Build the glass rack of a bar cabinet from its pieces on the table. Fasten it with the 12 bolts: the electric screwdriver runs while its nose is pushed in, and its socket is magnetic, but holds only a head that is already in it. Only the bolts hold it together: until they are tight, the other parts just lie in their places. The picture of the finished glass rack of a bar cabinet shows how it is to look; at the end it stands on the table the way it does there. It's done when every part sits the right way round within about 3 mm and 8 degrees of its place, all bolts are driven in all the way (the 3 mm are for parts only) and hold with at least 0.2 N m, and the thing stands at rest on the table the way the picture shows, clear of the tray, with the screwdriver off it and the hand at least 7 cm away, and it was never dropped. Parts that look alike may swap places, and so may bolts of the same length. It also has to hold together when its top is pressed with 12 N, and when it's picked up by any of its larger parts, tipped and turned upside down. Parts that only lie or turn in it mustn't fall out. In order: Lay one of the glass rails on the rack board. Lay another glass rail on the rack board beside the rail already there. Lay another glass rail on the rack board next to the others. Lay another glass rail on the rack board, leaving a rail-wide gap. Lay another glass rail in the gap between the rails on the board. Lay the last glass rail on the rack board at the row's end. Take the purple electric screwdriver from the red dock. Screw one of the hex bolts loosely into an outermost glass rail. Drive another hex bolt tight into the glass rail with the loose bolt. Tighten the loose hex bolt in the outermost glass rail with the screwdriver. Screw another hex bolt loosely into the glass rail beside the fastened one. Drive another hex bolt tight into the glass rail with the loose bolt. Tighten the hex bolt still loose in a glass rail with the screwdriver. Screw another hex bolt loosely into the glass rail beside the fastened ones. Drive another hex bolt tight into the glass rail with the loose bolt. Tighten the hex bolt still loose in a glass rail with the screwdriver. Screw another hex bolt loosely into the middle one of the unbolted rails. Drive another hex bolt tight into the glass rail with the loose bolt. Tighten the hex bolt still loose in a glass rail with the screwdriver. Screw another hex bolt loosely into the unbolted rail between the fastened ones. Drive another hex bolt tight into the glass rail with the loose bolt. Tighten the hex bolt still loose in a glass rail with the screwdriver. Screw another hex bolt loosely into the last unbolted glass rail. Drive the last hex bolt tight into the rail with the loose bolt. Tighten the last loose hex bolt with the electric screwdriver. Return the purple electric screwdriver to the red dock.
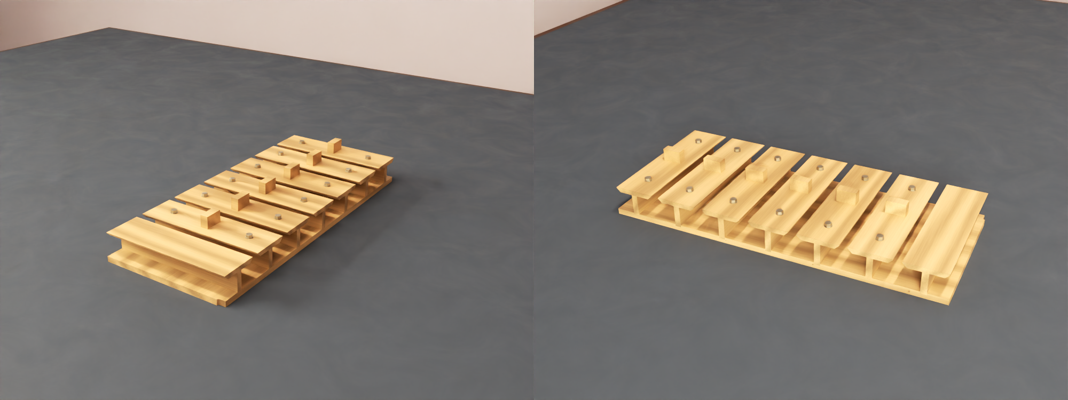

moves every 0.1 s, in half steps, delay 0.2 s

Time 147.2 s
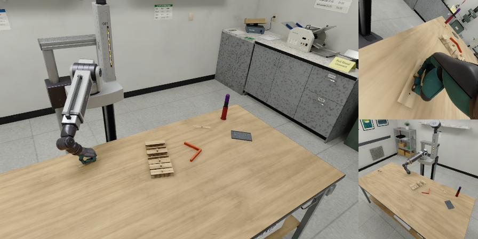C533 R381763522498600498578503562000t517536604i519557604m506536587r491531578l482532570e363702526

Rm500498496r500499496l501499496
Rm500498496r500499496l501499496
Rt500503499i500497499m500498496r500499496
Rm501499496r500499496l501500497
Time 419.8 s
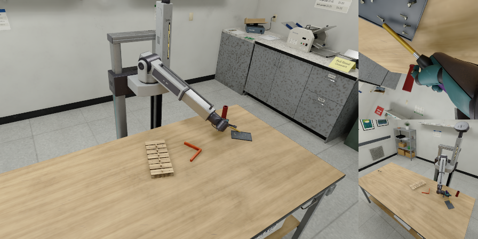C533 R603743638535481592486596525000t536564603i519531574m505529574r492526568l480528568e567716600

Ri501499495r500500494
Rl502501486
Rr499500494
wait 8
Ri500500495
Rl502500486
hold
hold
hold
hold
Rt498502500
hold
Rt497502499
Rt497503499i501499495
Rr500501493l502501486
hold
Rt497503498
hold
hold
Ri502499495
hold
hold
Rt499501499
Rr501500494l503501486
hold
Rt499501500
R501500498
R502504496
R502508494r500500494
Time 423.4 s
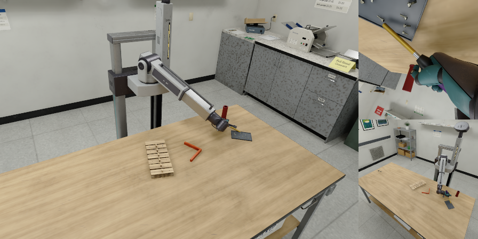C533 R603744638535481592486596525000t536564602i519532573m505529574r492526568l480528568e567716600

R504508495r499500494
R506504496
R505502498i501499495l502500486
R505500498
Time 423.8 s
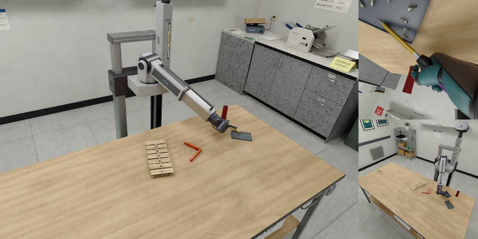C533 R604745637535481592486596525000t536564602i519532573m505529574r492526568l480528568e568718599

R505498498
R510498498
R512498496
R515498495
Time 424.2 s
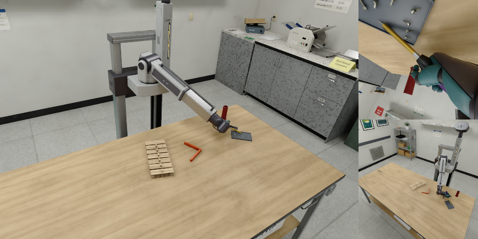C533 R606746637535481592486596525000t536564602i519532573m505529574r492526568l480527568e570718599

R519498495i500499495
R524498495
R524498495
R524498495
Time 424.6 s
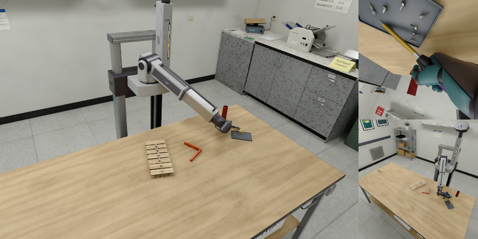C533 R610746637534481592486596525000t536564602i519532573m505529574r492526568l480527568e574718598

R522498494
R520500493
R518500494t498502499
R516498494499498502500
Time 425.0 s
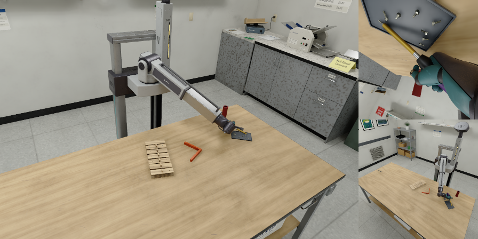C533 R615746636534481592486596525000t536564602i519532573m505529574r491526568l480527568e579718596

R511498494t497502499
R509498495500498500500
hold
Ri501498496
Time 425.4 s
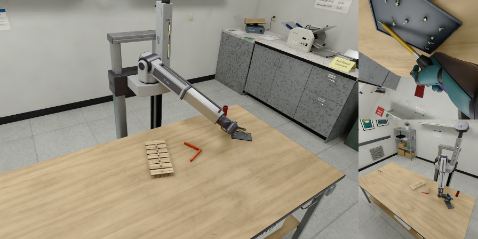C533 R618746635533481592485596525000t535565602i519532573m505529574r491526568l480527568e583718595

Rt497503499l502501486
hold
Rt499502499i502499495
Rt500501499
Rr501501494
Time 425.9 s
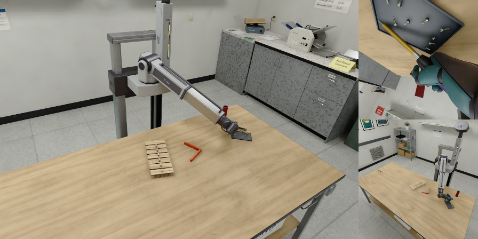C533 R618746635533481592485596525000t534565602i519531574m505529574r491526568l480527568e583719595

hold
hold
hold
hold
Rr500500493
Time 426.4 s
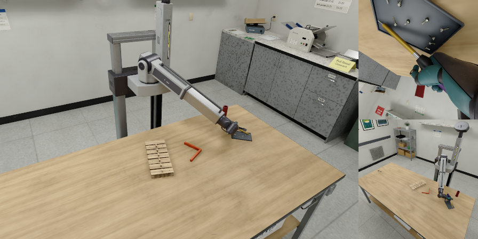C533 R618746635533481592485596525000t536564602i519531574m505529574r492526568l480528568e583719595

hold
Rr499500493
Ri501500495
hold
hold
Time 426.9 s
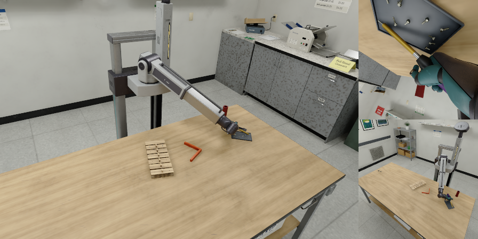C533 R618746635533481592485596525000t536564602i519531574m505529574r492526568l480528568e583719595

Rr500501494
Rl503501486
hold
Ri500499495
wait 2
Rl502501486
Rt498502500
hold
Rt497502500
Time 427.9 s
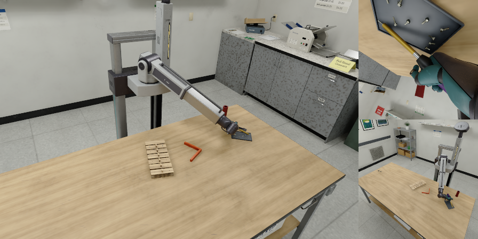C533 R618746635533481592485596525000t535564603i519531573m505529574r492526568l480528568e583719595

Rt497502499
hold
Rt497503498
hold
hold
Ri502499496r500500493
hold
hold
Rt498503498l502500486
hold
hold
Rr500500494
hold
hold
hold
Rt497503499
Rl502501486
hold
hold
hold
Rt498504499
hold
hold
Rt497504498
Rt497504497l503501486
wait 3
Ri502499495
hold
hold
Rt497503498l502501486
hold
hold
Ri501499495
hold
hold
Rt498502498
hold
Rr499500494
Rt498502499
hold
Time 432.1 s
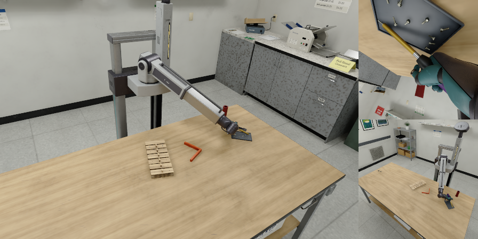C533 R618746635533481592485596525000t535565602i519532574m505529574r492526568l480527567e583718595

hold
Rt499502500r500500494
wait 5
Rl502500486
hold
Rr501500494
Ri502499494
hold
hold
R498500499
R498502499l502501486
R500502500
R503500499r499501494
Ri501498494
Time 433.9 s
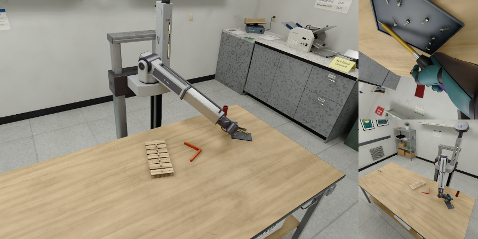C533 R618746635533481593485596525000t536565602i519532574m505529574r492526568l480528567e583719595

R503498499t499503499
hold
R502500496r500500494
Rt498503498
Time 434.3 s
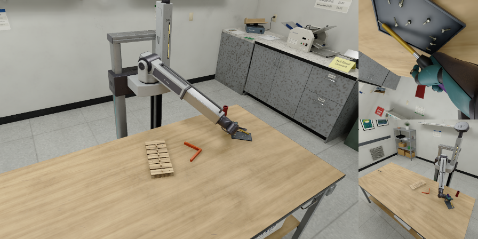C533 R619746635533481593485596525000t536565602i519531573m505529574r491526568l480527567e583719595

R502498496
R502498496t498503497
hold
Rt498502499
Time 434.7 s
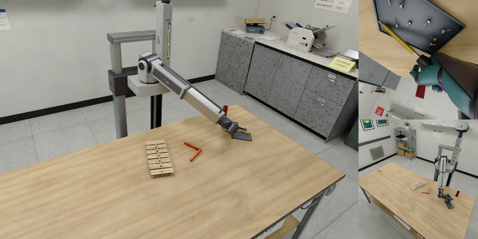C533 R619746635533481592485596525000t536565602i519531573m505529574r491526568l480527567e584719595

Ri500499495
Rl503501486
Rt497502500
hold
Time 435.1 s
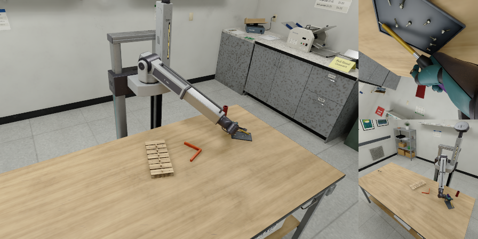C533 R619746634533481592485596525000t536565601i519531573m505529574r491526568l480528567e584719595

hold
Rt497503499
hold
Rt497503498l502501486
Ri502500495
hold
Rt498503498
Rr501500494
hold
Rt499503498
hold
hold
Rt498503499r500500494
Ri501499495
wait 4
Rt499503499
hold
Rr499500494
hold
Rt498503498
hold
hold
Ri501498495r500500494
Rt498502498
hold
R501500498
hold
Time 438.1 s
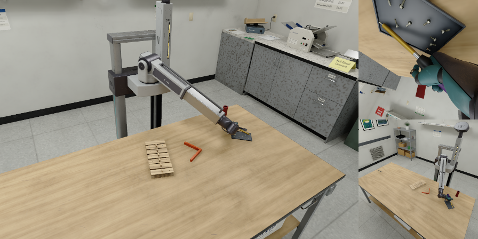C533 R619746634533481592485596525000t536565601i519531574m505529574r491526568l480527567e583719595

Rr501500494
hold
hold
hold
Ri502499495
hold
Rr500501494
Ri501500495
hold
Rt499503500
hold
hold
hold
Rt498503498l503501485
hold
hold
Rt498503498r499500494
hold
hold
hold
Ri500499495r500500494l502501486
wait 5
Rr501500494
Rt498502498
Ri501499495
hold
hold
hold
hold
Rt498502500r500500494
hold
hold
hold
Ri502498495
Rt499502499
hold
hold
Ri501499495
hold
hold
Rt498503498
Rr499500494
hold
hold
hold
hold
Ri500500495r500501494
hold
hold
Rr501500494
hold
hold
Rt499503499
Ri501499495
hold
Rl503501485
hold
Rr500500494
hold
hold
Rt498503499
hold
Rl502501486
Rt498503498i502499495
Rr499500494
hold
hold
Ri501499495
hold
hold
Rr500501494
Rt498502498
Rr501501494
hold
hold
R499496497r500500494
R496492498
R494480498
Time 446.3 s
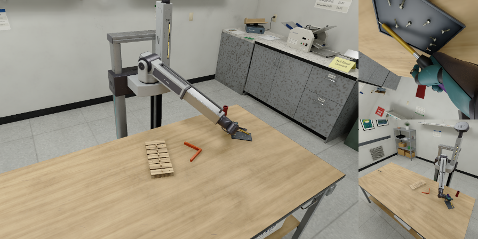C533 R619746634534482592485596524000t536566601i519531573m505529574r492526568l480528567e583719595

R493462497t498502500
R484446491500504504500t498501501
R464436477502512510500t498500501
R445440460507522514500i500499495
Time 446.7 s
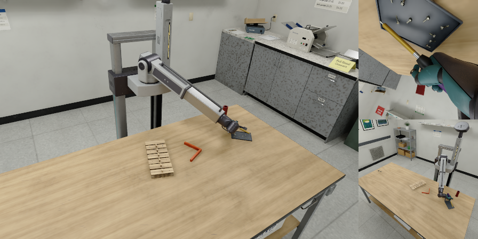C533 R618740634534482592485596525000t536565601i519531573m505529574r492526568l480528567e581712595

R426460448510530517500
R418478442512534518500
R414484441514534519500
R416486441514534519500
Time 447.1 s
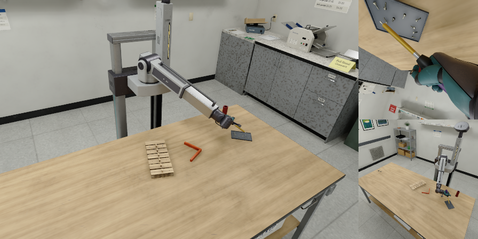C533 R605730624553482583479592534000t536564602i519531573m505529574r492526568l480528567e560704589

R419488440516536520500t498502499
R419488440516536520500i501499496
R417486440516536518500t497502499
R417484440517536516500r499500494
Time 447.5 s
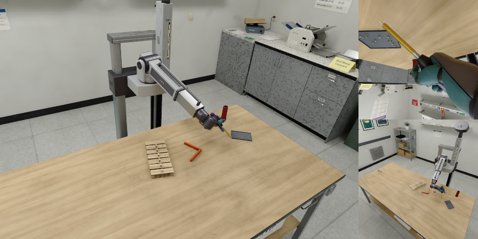C533 R588727611576483563478584550000t535564602i519531573m505529574r492526568l480528567e535702585

R419486440519536517500
R420486441520536515500
R420486441518536514500t498503499
R419486440521536513500r500500494
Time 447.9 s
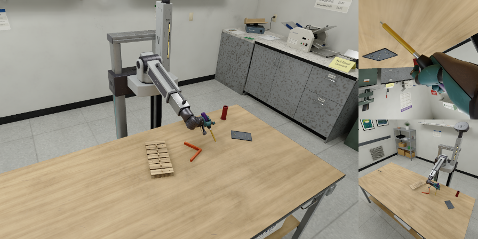C533 R570724597592486537484573566000t535565602i519531574m505529574r491526568l480528567e512699582

R420486441521536511500t497503498i502499496
R420486441521534511500
R420486441522534509500
R423488440521536507500
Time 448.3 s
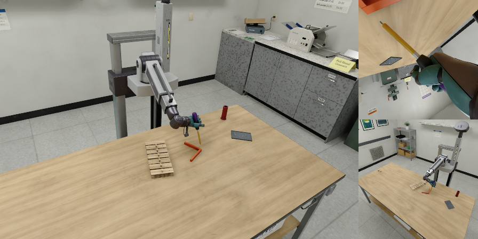C533 R553721583599491509498561579000t535565602i519531574m505529574r491526568l480528567e492697580

R423486440521536507500
R423486440521534507500
R424486438522532505500
R422484437523532503500
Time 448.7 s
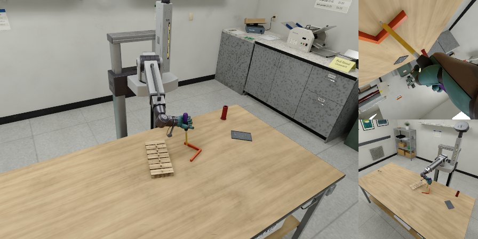C533 R535718569598498482517547586000t535565601i519531574m505529574r491526568l480528567e475694579

R422486437523532501500i501499495
R424486438522532500500t497502500
R426486437522532500500r501500494
R435494443520526499500
